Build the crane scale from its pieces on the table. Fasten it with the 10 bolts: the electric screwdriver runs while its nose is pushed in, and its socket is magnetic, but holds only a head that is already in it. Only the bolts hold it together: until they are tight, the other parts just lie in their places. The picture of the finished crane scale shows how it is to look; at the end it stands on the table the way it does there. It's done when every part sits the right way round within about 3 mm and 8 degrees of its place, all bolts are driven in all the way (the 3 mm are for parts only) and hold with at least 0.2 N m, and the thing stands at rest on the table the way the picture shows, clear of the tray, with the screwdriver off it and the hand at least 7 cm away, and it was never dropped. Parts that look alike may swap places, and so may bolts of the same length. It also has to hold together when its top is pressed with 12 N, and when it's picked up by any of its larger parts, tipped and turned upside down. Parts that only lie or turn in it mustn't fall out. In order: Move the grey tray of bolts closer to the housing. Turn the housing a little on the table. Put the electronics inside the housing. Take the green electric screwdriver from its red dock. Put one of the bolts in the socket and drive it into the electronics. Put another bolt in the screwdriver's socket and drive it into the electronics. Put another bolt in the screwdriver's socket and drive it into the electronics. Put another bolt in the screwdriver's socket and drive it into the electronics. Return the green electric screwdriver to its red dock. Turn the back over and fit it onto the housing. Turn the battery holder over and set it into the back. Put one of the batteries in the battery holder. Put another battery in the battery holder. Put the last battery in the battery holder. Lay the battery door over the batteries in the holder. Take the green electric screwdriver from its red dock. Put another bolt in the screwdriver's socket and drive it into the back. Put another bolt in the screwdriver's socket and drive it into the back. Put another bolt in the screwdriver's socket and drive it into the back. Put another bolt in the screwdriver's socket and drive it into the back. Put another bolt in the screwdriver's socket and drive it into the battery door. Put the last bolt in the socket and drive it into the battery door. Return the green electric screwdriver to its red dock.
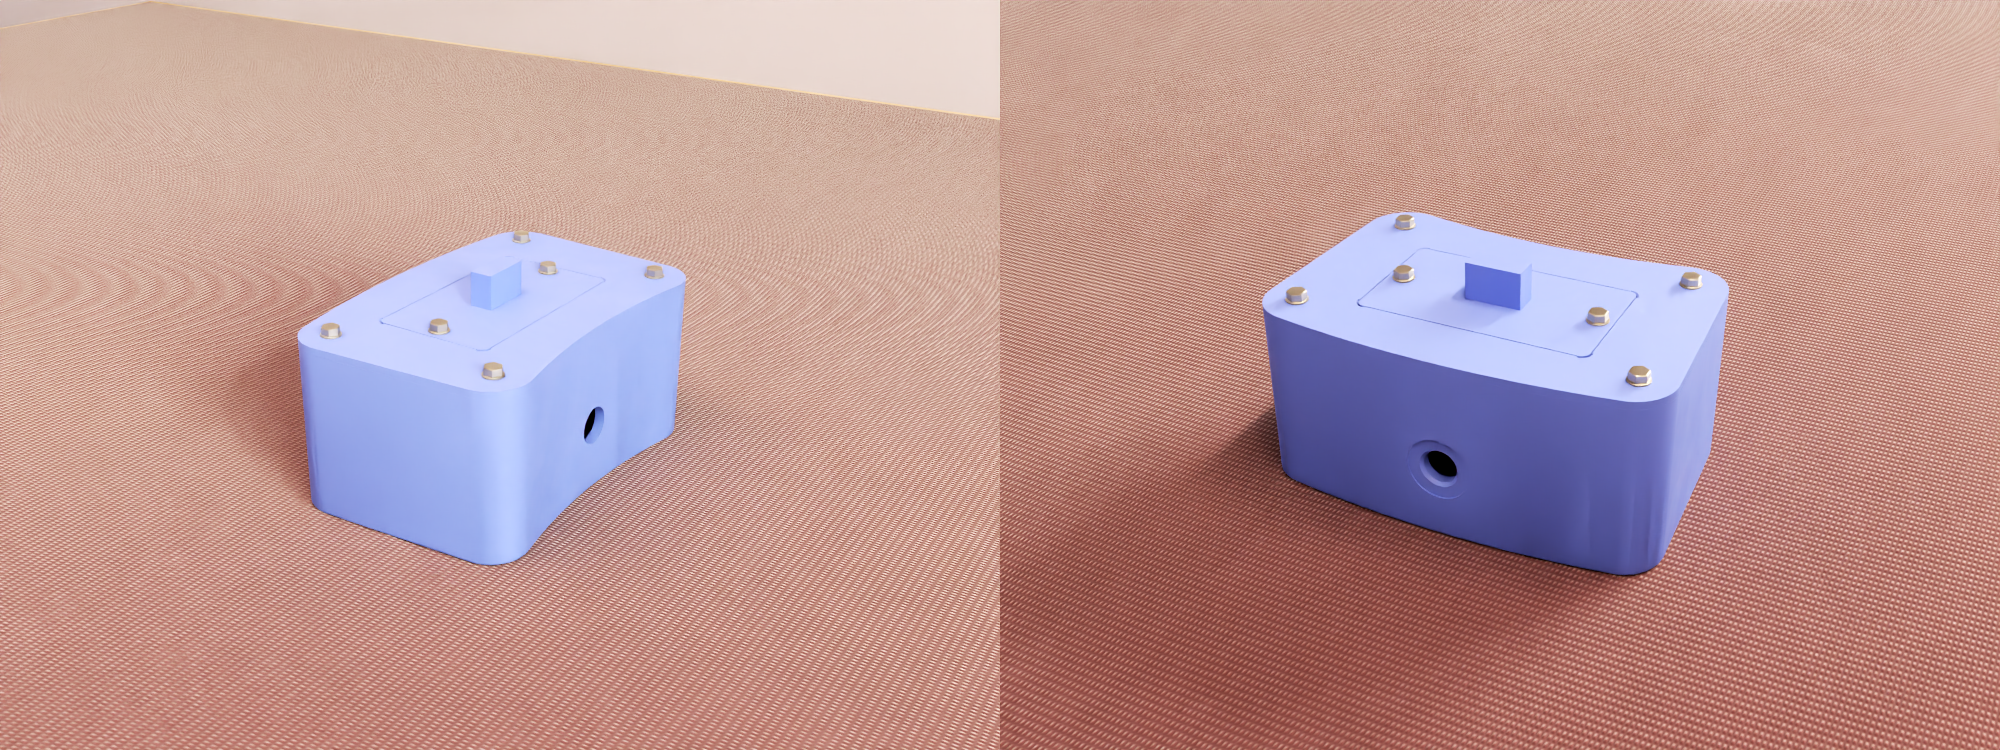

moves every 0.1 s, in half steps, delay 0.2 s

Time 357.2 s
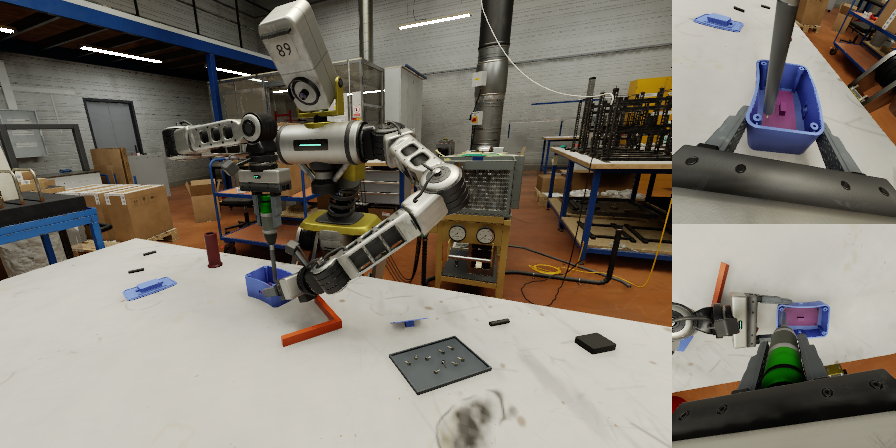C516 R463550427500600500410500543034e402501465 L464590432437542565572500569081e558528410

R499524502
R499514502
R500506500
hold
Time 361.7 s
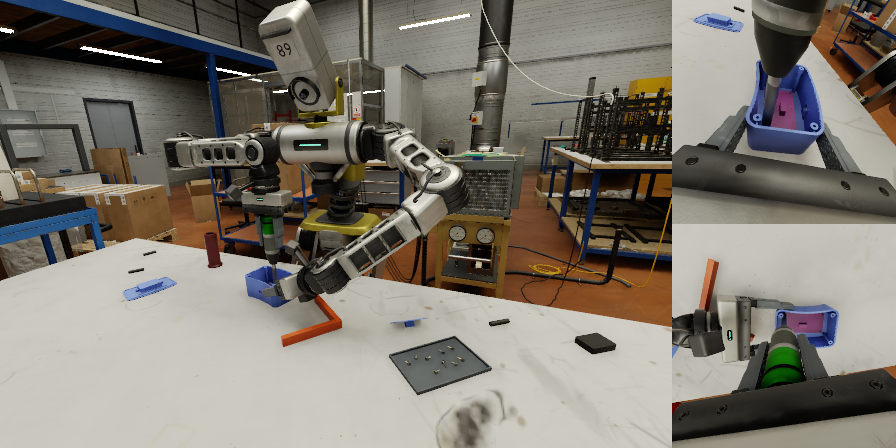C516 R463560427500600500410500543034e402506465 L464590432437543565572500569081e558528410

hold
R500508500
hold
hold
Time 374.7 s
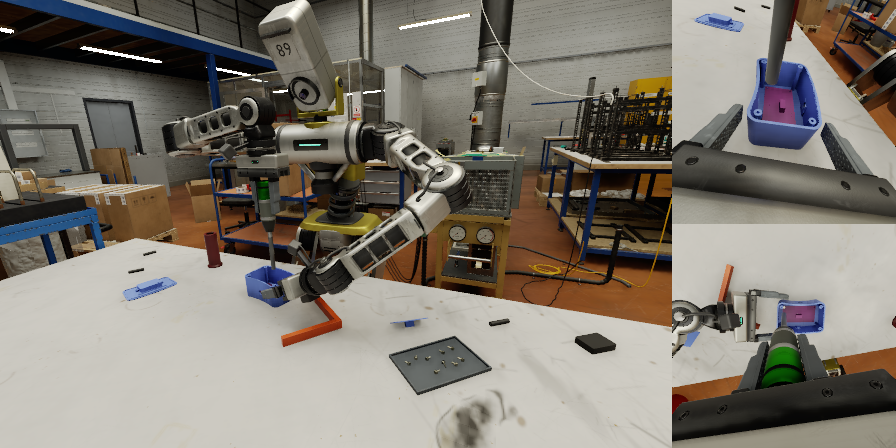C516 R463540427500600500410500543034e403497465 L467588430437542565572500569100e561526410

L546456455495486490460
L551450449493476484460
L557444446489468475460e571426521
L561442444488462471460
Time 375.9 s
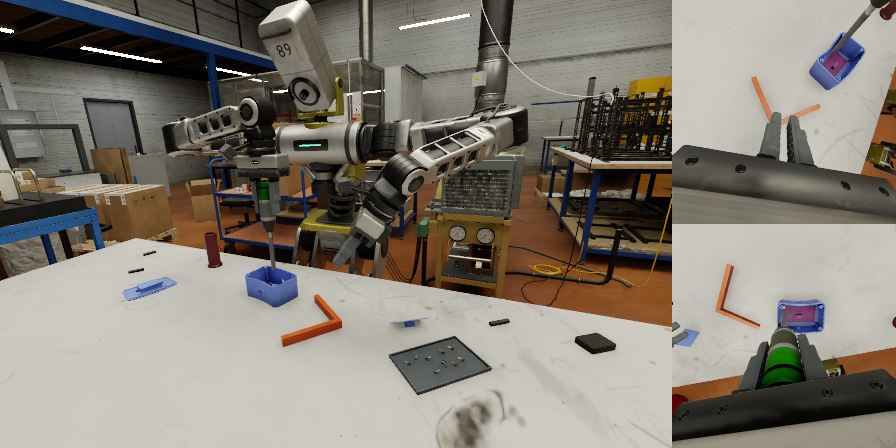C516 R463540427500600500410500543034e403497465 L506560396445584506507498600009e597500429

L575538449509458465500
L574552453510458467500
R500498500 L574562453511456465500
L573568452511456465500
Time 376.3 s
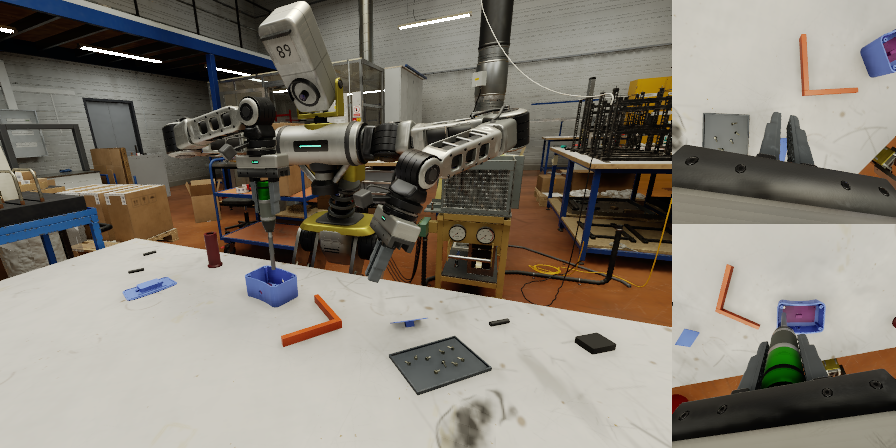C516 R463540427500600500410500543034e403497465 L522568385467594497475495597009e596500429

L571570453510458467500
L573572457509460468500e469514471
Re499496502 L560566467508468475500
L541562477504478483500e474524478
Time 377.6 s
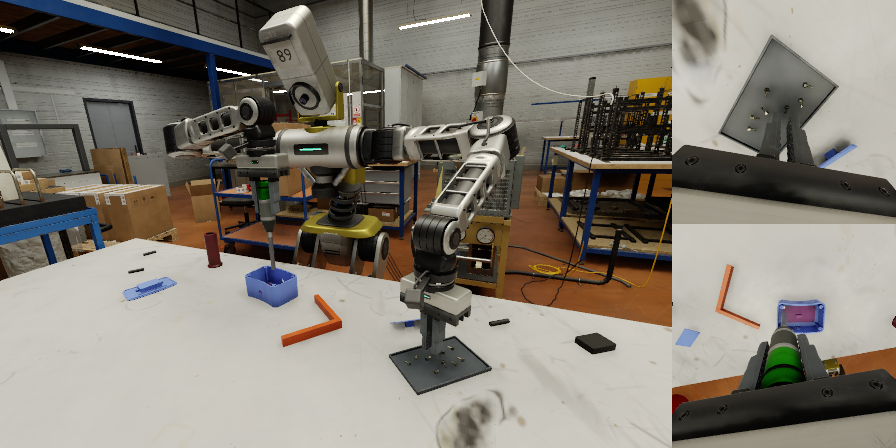C516 R463540427500600500410500543034e403498465 L543594371501600500436500577009e586505419

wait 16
L500504500500498500500
L499510502500496500500
L500516503500494500500e500514500
L500518503500494500500
L500516503
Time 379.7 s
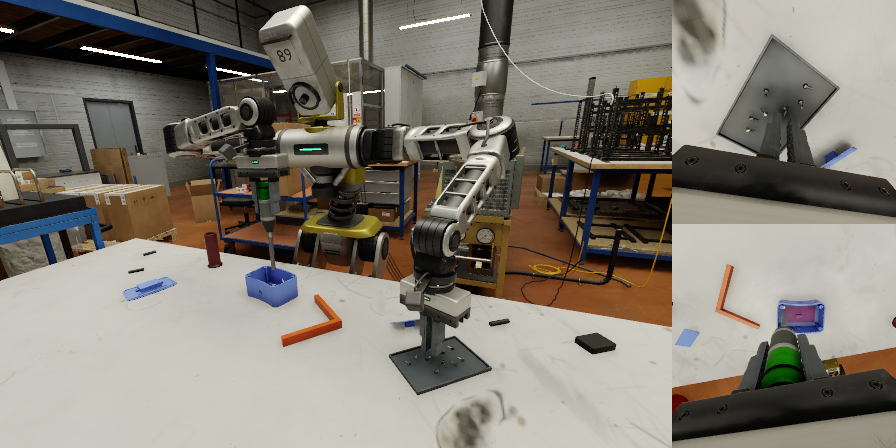C516 R463540427500600500410500543034e403498465 L543595372501600500434500575009e585506419

L500510500
hold
hold
L500500500500500500491
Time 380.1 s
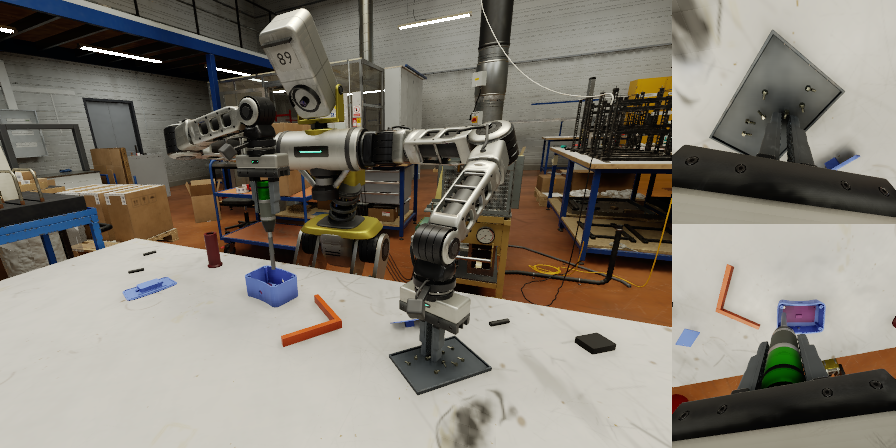C516 R463540427500600500410500543034e403498465 L543598372501600500433500574010e585507418

hold
hold
hold
hold
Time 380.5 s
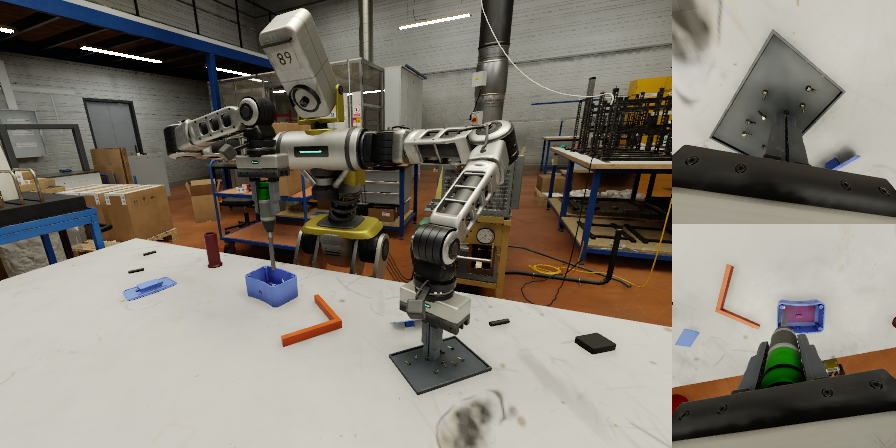C516 R463540427500600500410500543034e403498465 L543598372501600500433500574002e585507418

hold
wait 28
L499496502
L499486502
L495472503500502503500e515502510
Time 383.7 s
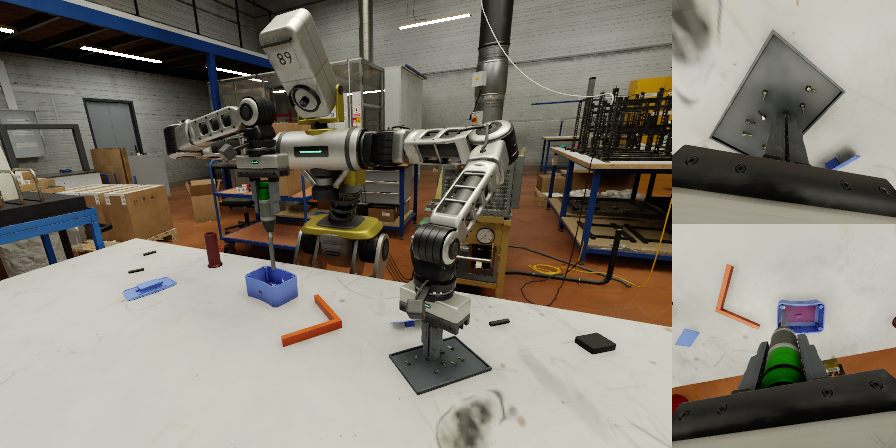C516 R463540427500600500410500543034e403498465 L543598372501600500433500574002e585507418

L488462508498506506500
L474464515494514513500
L454472524488526524500
L437484533484536531500
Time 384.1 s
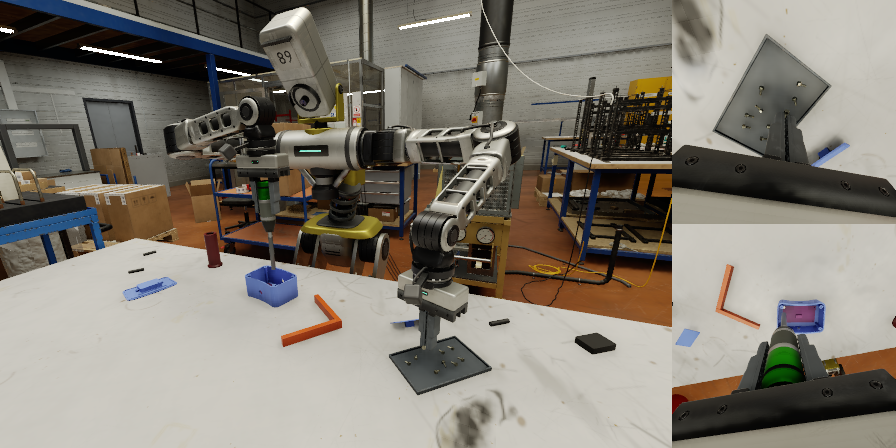C516 R463540427500600500410500543034e403498465 L540591374496600498437499578002e589507422

L427492540480542536500
R504496498 L424494543482546540500
R510496495 L424490546482546543500
R518494489 L424490549486544544500
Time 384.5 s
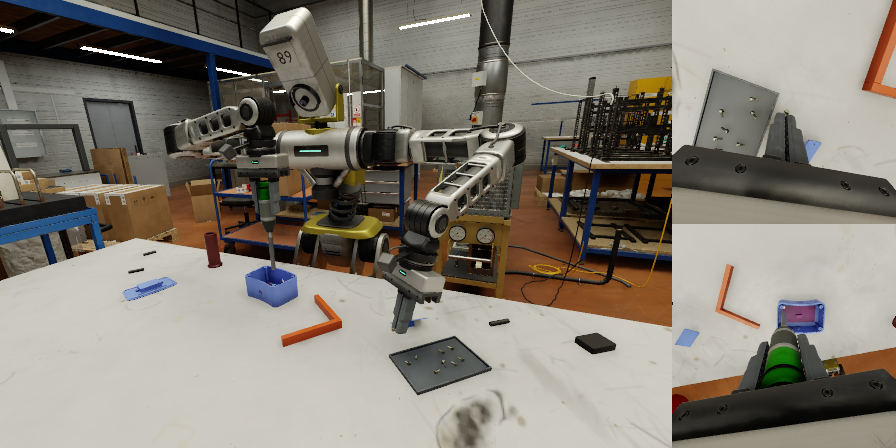C516 R463540426500600500410500543034e403498465 L525588382469595491464497593002e596509427

R527492484 L425492551494544544500
R535488480 L425492551498546546500
R539486478 L425490551501546545500
R541486477498498499500 L426488553504546545500
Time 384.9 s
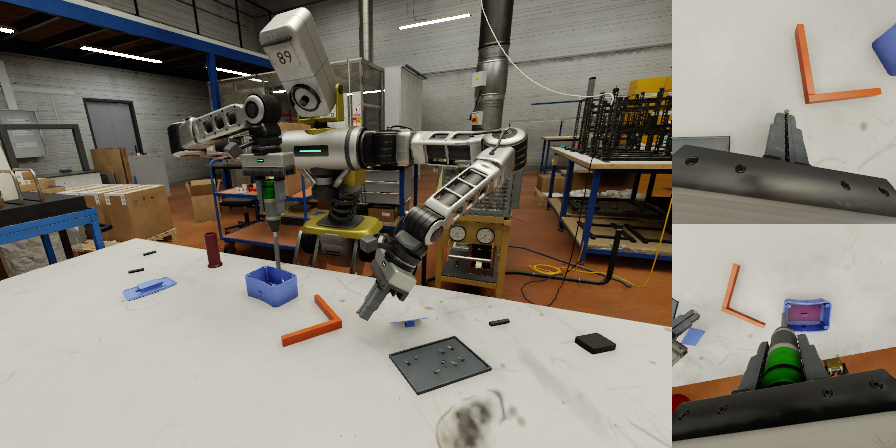C516 R468538423500600500410500543034e409497462 L509586393439579501497497600002e597512429

R539488478 L428488557506546545500
R534490482 L428488560509546545500
R524490487 L430488561513544543500e447544460
R515494492 L432488558518544541500
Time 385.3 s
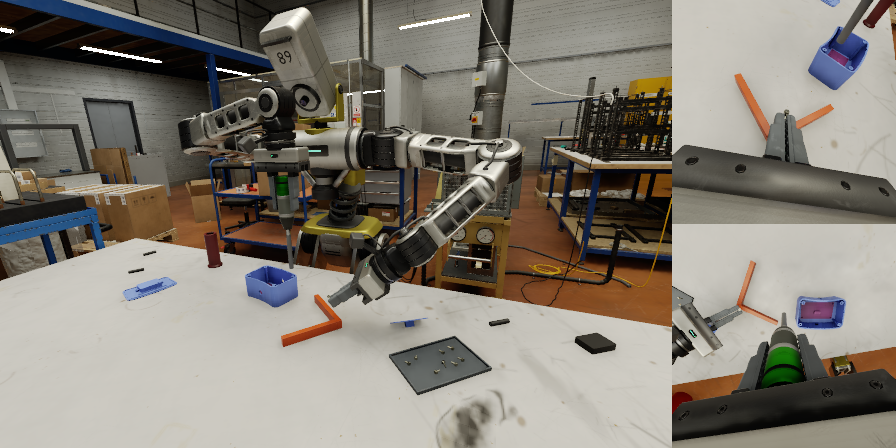C516 R476536419500600500410500543034e418495459 L494584404421555528531497595002e590519423

R507496495 L438488555519544540500
L450490547517538533500
L467494532510526522500
L482496519505514512500
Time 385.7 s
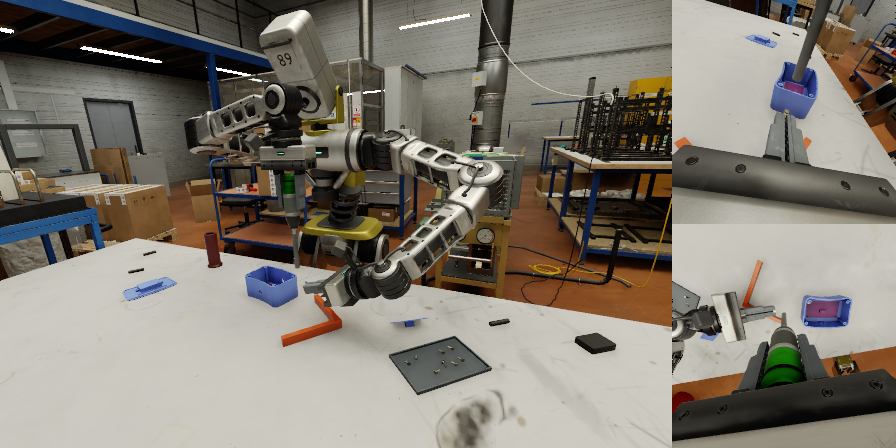C516 R478535417500600499410500543034e420495458 L481582416423527558560498580002e576530416

L494498508
hold
L500500500500500500500
hold
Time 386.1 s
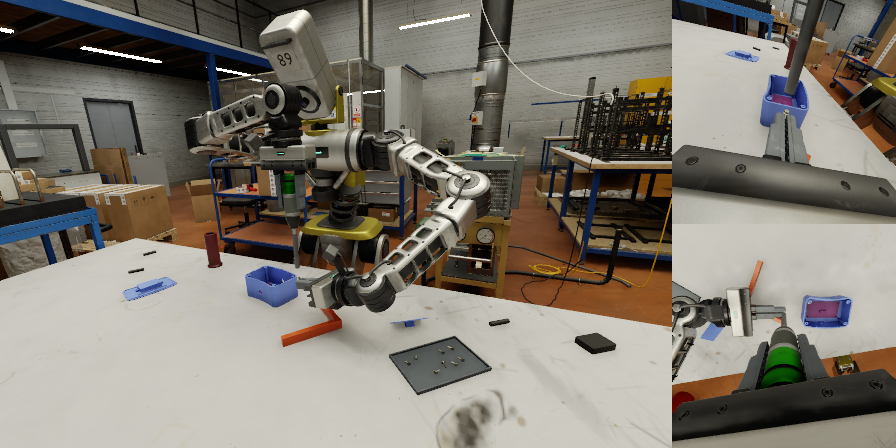C516 R478535417500600499410500543034e420495458 L478581418426521563565500576002e573532415

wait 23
R502500501500498500500
R502502501500490500500
R500506503500480500500
R499512504500470500500
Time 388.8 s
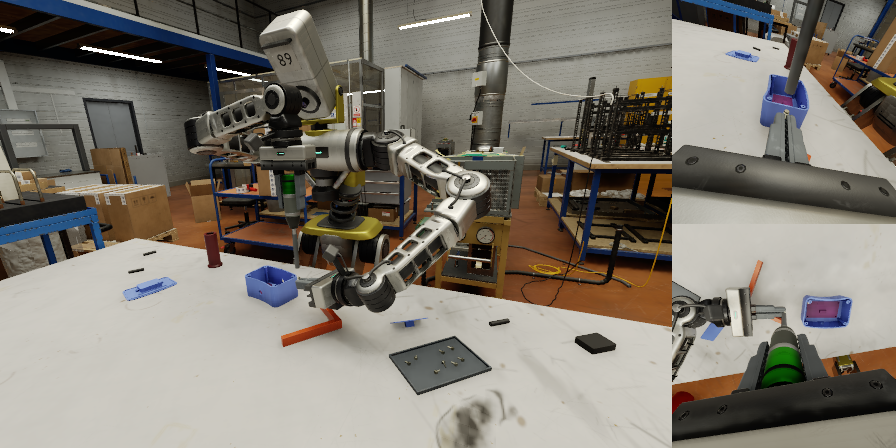C516 R479536417500600499409500541034e420496458 L478581418426521563565500576002e573533415

R499516504500466500500
R499516504499468502500
R500514503499478502500
R500510503500490500500
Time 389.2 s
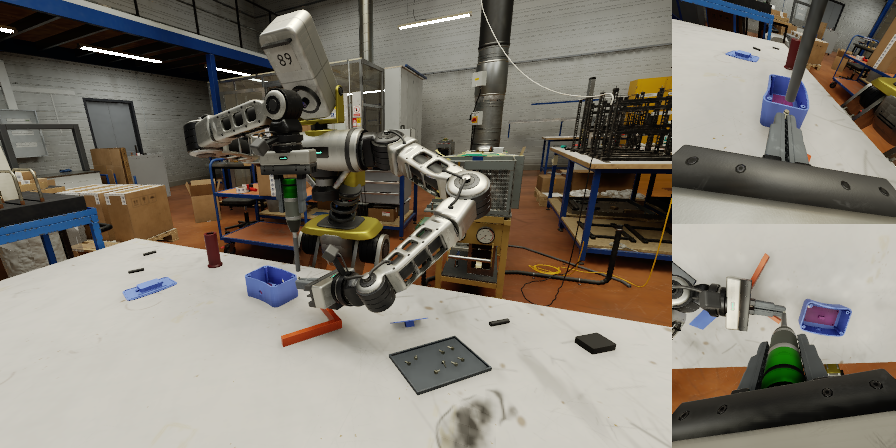C516 R478539418500600499402500521034e419498458 L478581418426521563565500576002e573533415

R500506503
L500498500
R500498500500500500500
hold
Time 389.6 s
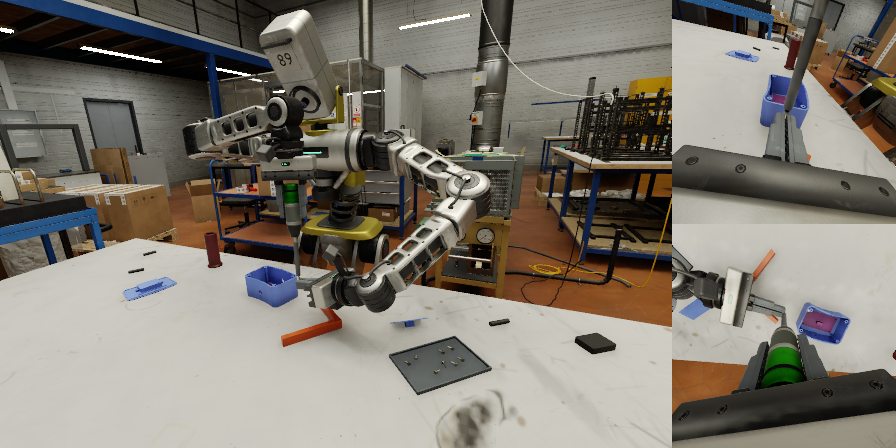C516 R478541419500600499401500513034e419499458 L478581418426521563565500576002e573532415

hold
R500498500
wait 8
R501502498
R501504498
R501504498500506500500
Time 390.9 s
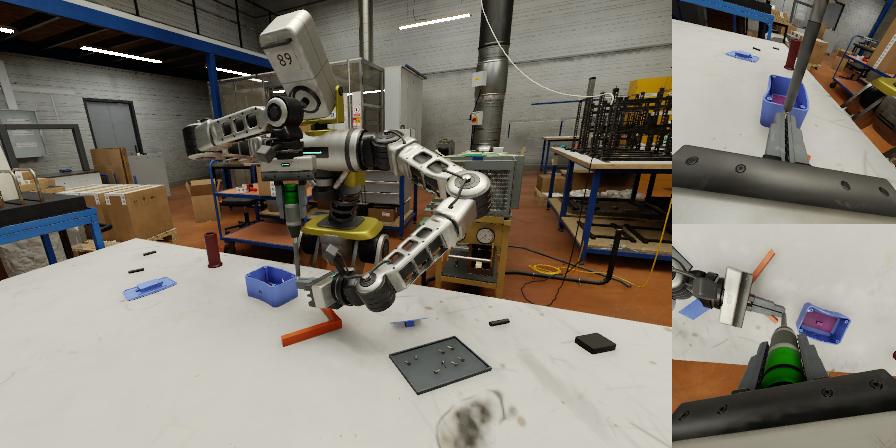C516 R478541419500600499401500513034e419499458 L478581418426521563565500576002e573532415

R500500500500516500500 L500500500
R500500500500522500500
R500500500500520500500
R500502500500504500500
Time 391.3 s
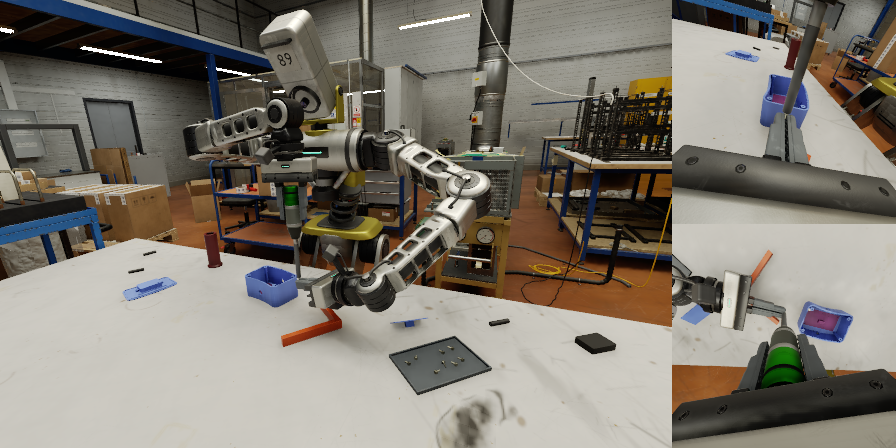C516 R479542418500600499403500523034e419499458 L478581418426521563565500576002e573532415

R500502500500490500500
R500502500
hold
hold
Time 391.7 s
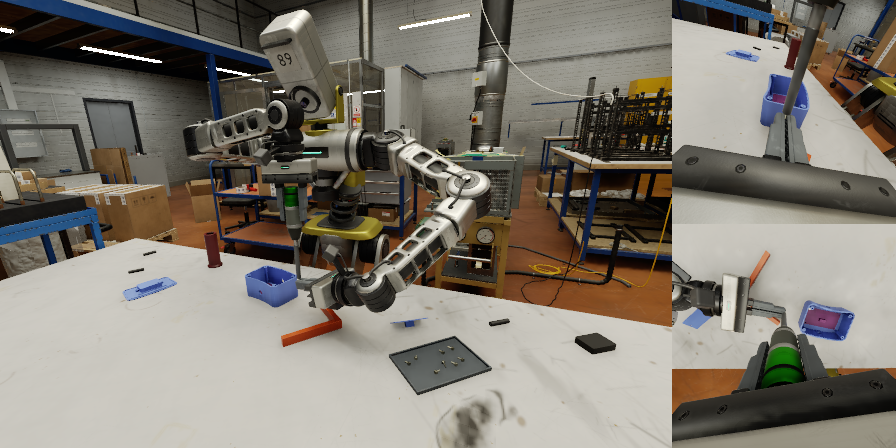C516 R479543418500600499402500522034e419499458 L478581418426522563565500576002e573532415

hold
hold
L500498500502500501500
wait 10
L500498500500500500540
L500498500500500500540
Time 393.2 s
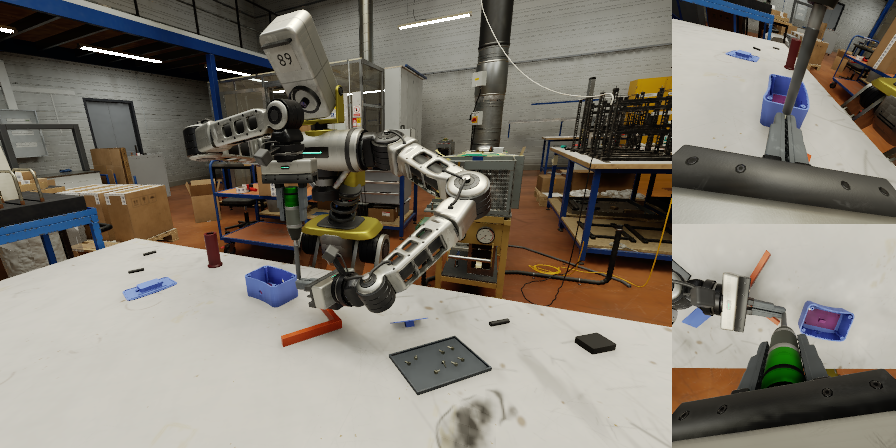C516 R479543418500600499402500522034e419499458 L478581418426521563565500576002e573533415

L500500500500500500540
L500502500500500500540
L500502500500500500540
L502502501500500500519
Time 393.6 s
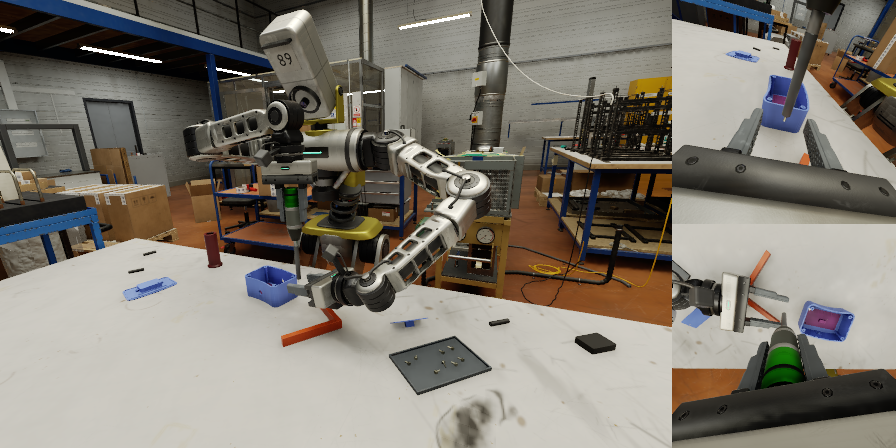C516 R479543418500600499402500522034e419500458 L478581418426521563565500576081e573532415

L502500501
hold
R500496500
R500490500
R499482504 L499502502
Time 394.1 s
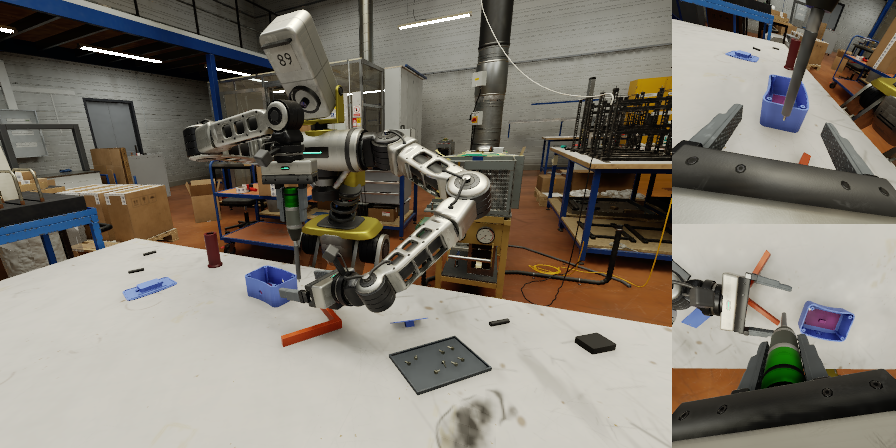C516 R479543418500600499402500522034e419500458 L478581418426521564565500576100e573533415

R491476513500502500500 L493504505497502497500
R477478527500506500500 L481508516492506491500
R457492547500510500500 L463516534483510483500
R441506566500514500500 L451524548480514478490
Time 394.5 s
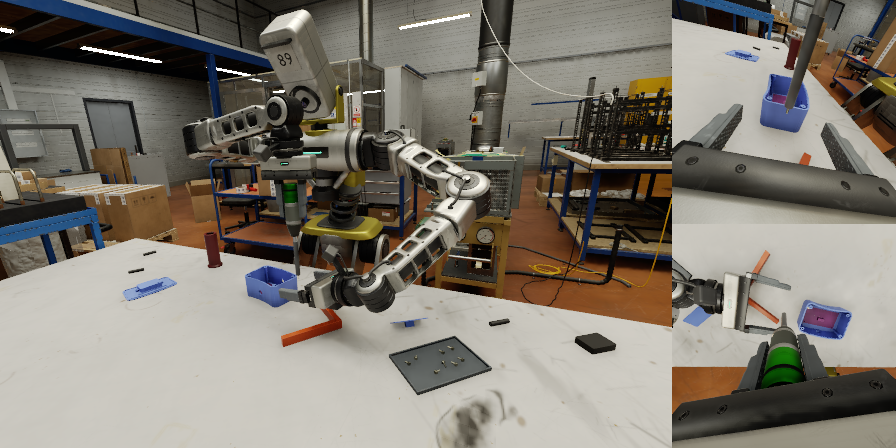C516 R477539420500600499403500523034e416498459 L478582419427523564566500575100e572532414

R432514574502516501500 L453526549483512480500
R430516577502516501500 L459526542488508487500e458492485
R432518576503516500500 L470520529
R438518570503516500500 L479514519
